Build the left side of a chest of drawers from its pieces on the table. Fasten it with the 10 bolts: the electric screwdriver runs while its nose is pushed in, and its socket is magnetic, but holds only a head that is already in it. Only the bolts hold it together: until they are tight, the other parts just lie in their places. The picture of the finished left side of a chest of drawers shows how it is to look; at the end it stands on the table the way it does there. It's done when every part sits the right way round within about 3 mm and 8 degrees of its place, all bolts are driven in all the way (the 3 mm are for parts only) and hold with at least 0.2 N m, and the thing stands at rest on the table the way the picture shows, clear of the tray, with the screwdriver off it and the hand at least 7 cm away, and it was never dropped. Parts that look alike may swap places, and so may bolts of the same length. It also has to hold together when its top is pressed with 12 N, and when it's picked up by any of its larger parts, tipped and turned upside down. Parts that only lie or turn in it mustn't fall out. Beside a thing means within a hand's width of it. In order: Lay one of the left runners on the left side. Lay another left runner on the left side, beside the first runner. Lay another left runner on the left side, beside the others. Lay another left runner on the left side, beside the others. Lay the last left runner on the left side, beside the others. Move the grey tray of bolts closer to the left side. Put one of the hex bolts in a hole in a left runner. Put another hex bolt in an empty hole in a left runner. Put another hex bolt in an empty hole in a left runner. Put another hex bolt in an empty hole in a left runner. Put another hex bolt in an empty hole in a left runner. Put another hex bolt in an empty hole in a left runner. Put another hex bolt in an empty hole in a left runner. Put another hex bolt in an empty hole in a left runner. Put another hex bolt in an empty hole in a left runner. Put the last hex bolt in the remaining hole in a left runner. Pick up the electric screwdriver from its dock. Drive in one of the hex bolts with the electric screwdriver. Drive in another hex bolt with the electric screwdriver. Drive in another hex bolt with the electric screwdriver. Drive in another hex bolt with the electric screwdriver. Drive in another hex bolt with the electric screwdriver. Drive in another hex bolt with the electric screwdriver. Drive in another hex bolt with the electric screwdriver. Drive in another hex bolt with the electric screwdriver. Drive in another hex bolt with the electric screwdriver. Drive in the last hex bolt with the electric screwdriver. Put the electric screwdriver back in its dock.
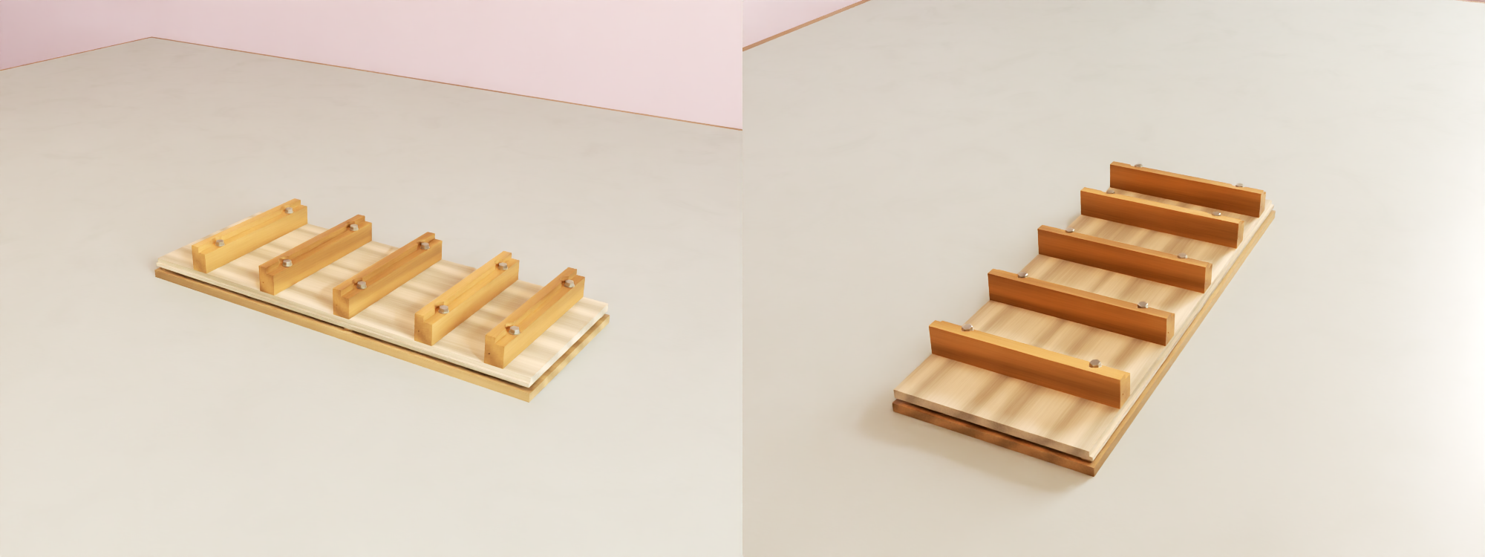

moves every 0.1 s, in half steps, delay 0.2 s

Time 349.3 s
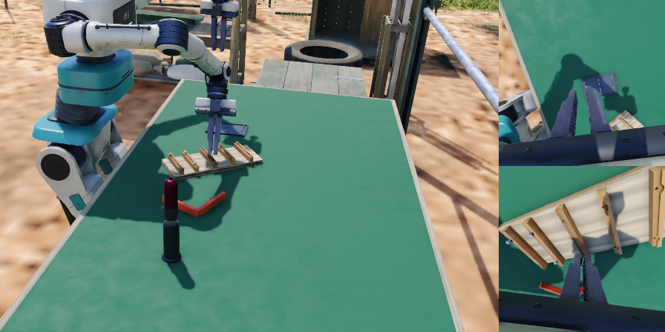C527 R483687637499586449600499496006e454589615 L479632739499600499598501479018e441579802

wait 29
R501502503
R502504504
R502504504
hold
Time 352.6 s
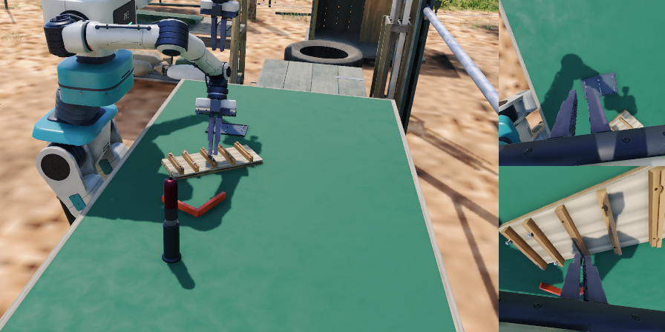C527 R483687637499586450600499496006e454589615 L479632739499600499598501479018e441579802

R502502501
R501504498
hold
R499502497
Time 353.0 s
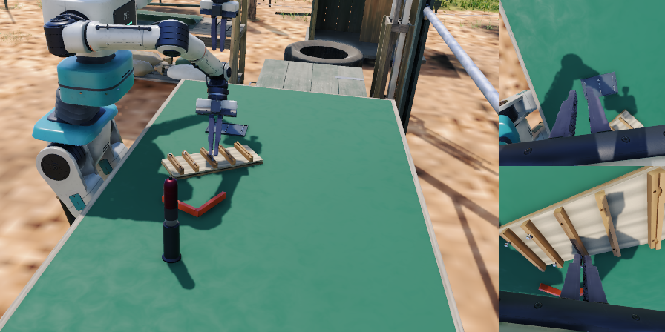C527 R483688638499586450600499496006e455589616 L479632739499600499598501479018e441579802

R498504499
R500506500
hold
hold
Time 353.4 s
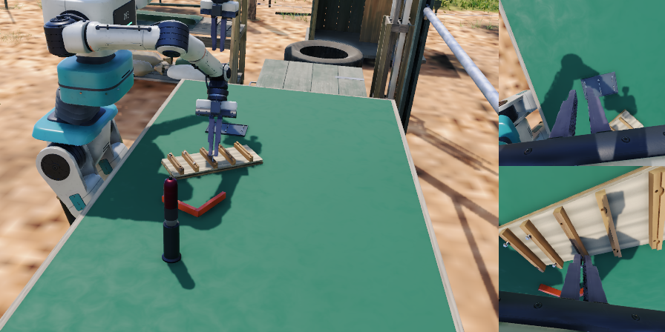C527 R483688637499586449600499496006e455590616 L479632739499600499598501479018e441579802

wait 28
R500504500
R500502500
R498502499
hold
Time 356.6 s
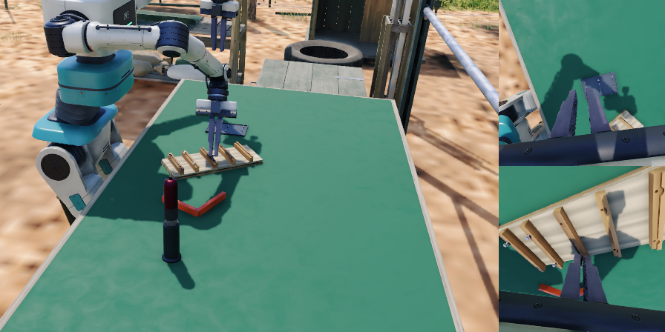C527 R483688637499586449600499496006e455590616 L479632739499600499598501479018e441579802

hold
hold
hold
R500498500
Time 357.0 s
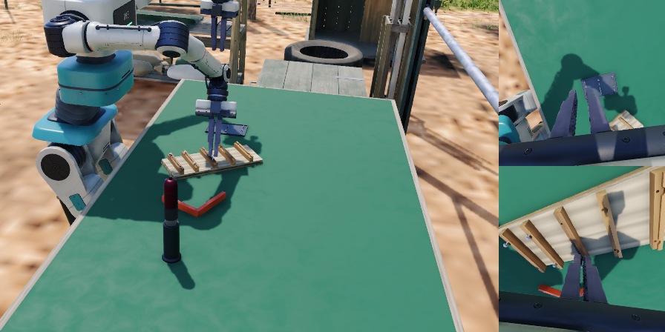C527 R483689637499586450600499496006e455590616 L479632739499600499598501479018e441579802

hold
R500500500
R502502501
R502504501
hold
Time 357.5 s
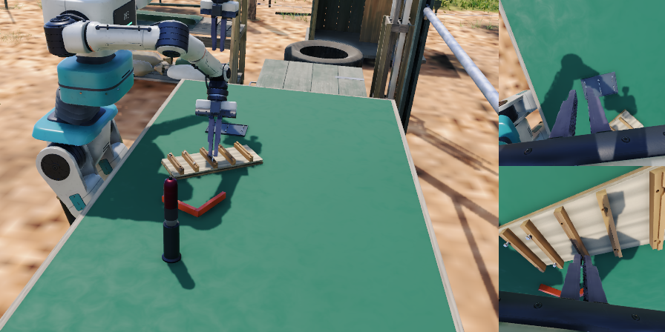C527 R483689637499586450600499496006e454590616 L479632739499600499598501479018e441579802

hold
hold
hold
hold
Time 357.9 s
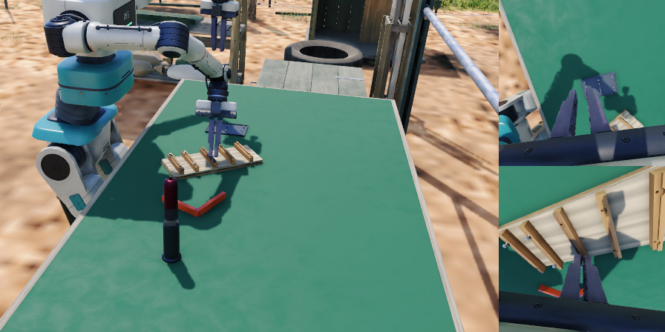C527 R483689637499586449600499496006e455590616 L479632739499600499598501479018e441579802

hold
hold
hold
R500502500
R500504500
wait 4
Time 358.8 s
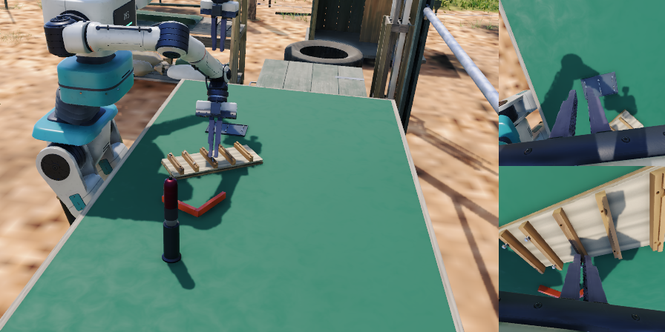C527 R483689637499586449600499496006e455590616 L479632739499600499598501479018e441579802

hold
hold
hold
hold
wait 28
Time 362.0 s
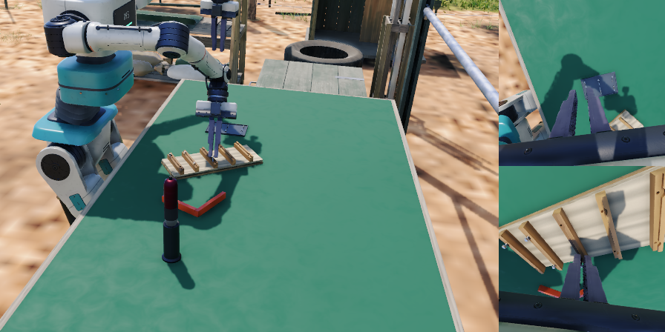C527 R483689637499586449600499496006e455590616 L479632739499600499598501479018e441579802

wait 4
R500500500500500500514
R501500498500500500512
hold
hold
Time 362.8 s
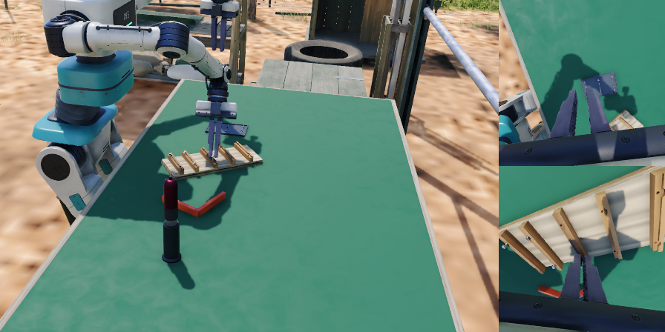C527 R483689637499586449600499496007e455590616 L479632739499600499598501479018e441579802

R500496500
R499486502
R501472506503500499500
R505454511507502500500
